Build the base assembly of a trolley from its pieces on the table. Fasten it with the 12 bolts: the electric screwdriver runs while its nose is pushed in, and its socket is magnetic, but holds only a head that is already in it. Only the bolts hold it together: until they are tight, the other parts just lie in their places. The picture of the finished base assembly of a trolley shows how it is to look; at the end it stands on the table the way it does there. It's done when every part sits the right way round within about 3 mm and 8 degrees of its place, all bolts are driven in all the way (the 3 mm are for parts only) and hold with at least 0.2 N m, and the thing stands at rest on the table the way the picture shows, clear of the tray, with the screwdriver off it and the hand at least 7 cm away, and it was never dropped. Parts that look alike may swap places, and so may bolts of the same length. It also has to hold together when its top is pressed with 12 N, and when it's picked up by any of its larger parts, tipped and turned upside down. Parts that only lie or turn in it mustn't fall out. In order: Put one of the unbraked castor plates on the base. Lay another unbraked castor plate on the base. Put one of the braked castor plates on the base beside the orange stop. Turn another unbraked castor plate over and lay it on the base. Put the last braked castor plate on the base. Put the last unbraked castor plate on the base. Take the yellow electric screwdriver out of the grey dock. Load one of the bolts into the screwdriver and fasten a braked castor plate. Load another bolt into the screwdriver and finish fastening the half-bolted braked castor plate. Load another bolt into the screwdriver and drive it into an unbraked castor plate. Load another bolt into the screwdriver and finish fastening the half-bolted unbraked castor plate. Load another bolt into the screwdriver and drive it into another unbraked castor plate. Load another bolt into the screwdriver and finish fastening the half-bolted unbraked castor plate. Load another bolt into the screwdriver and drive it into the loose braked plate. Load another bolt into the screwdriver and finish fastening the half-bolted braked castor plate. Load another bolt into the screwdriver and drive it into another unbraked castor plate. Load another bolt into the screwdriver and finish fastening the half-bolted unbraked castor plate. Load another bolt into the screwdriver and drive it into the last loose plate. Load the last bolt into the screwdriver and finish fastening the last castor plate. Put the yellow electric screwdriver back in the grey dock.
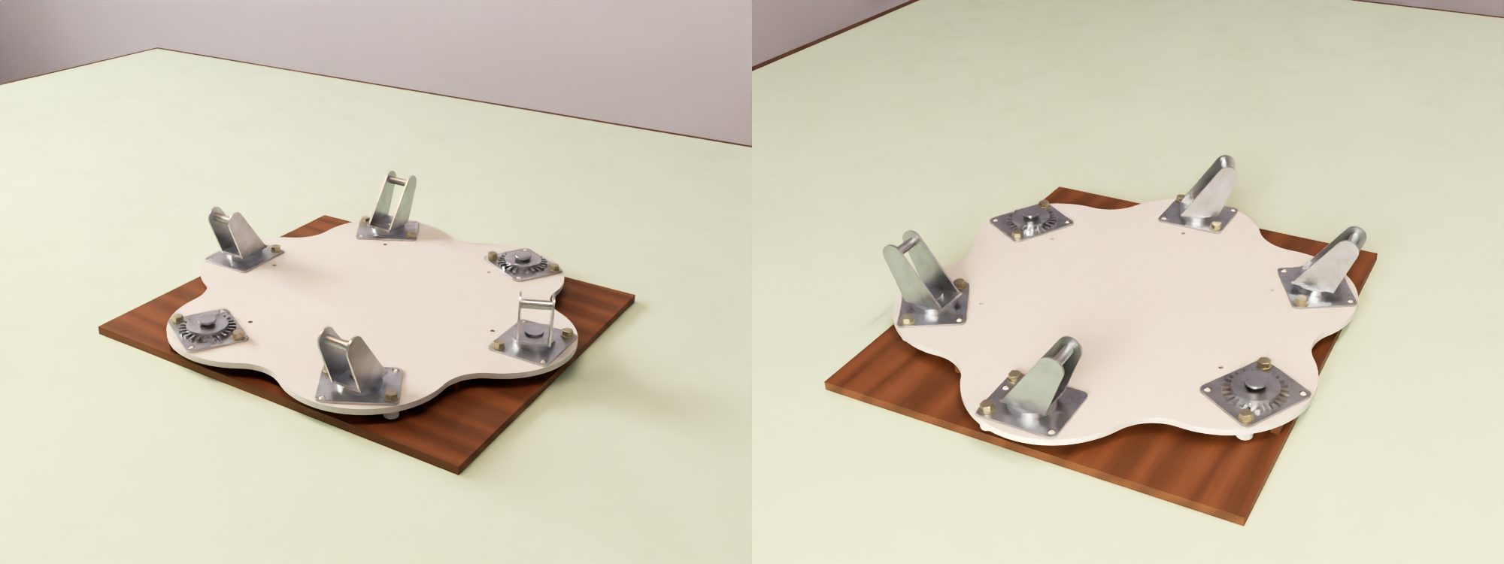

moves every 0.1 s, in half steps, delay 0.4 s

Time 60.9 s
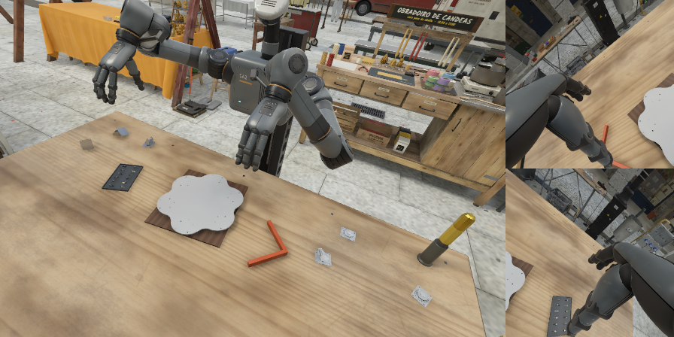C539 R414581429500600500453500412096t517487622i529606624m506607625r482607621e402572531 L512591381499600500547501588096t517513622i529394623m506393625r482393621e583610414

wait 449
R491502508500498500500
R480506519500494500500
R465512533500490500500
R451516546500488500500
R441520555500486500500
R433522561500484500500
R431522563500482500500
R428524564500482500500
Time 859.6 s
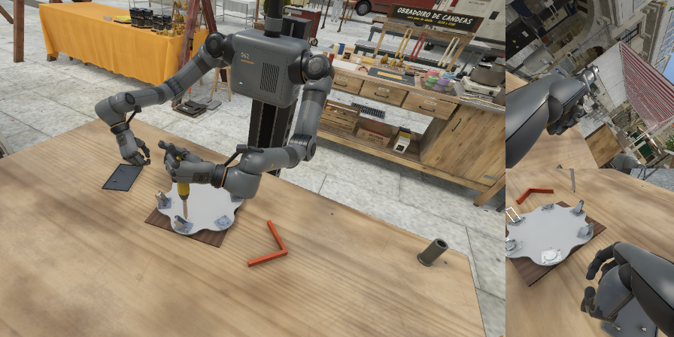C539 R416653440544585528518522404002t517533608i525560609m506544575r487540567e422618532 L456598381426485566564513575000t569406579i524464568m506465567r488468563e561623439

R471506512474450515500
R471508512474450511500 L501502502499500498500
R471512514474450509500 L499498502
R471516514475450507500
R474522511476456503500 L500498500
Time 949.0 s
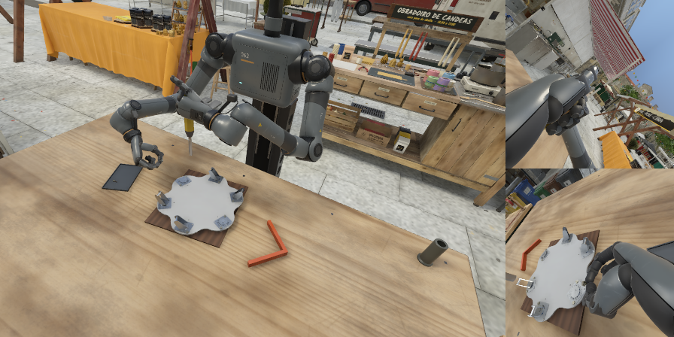C539 R433650433592539496480539410000t518540607i524553609m506544569r487542561e436629535 L456581443468486594594511533000t569406579i524465567m506466566r488469562e569627443

R552486493496512472500
R544484493496508484500
R540482493497504491500e519504514
R535480494e497498518
R530482492e489496515
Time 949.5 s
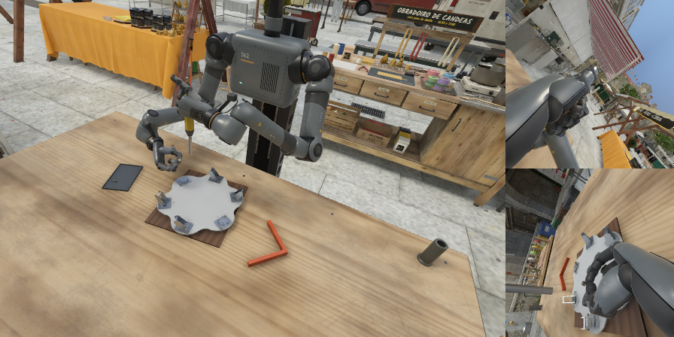C539 R451646431597497476480545413000t518540607i524553609m506544569r487542561e455637541 L456580444469486594594512533000t569406579i524465567m506466566r488469562e569627443

R520486496
hold
hold
R500500500
hold
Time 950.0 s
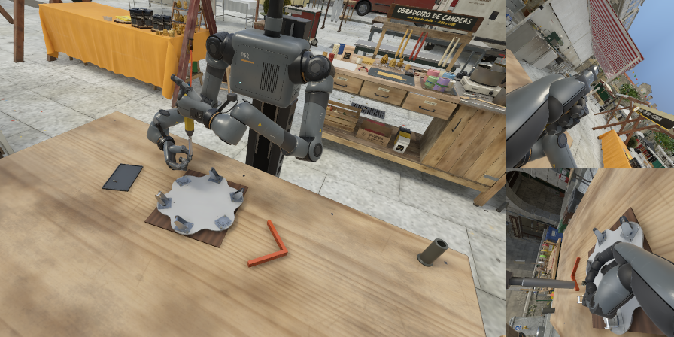C539 R461641428596490474481545413000t518540607i524553609m506544569r487542561e459638545 L456580444469486594594512533000t569406579i524465567m506466566r488469562e569627443

hold
R500500500t500502499
hold
hold
hold
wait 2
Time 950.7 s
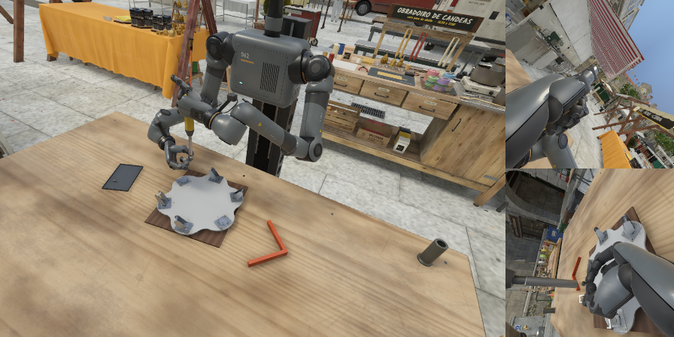C539 R461641428596490474481545413000t518540607i524553608m506544569r487542561e459638545 L456580444469486594594512533000t569406579i524465567m506466566r488469562e569627443

Rt501502500
hold
hold
hold
hold
hold
